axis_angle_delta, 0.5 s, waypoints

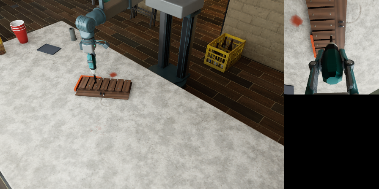R 899 192 190, 1 1 -100, 80 60 2, 33. Base. Camera 1465 1122 936, -52 -51 -68, -70 72 0

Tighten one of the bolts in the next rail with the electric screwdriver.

position: 0.1 0.2 -0.8; gripper: 1.5
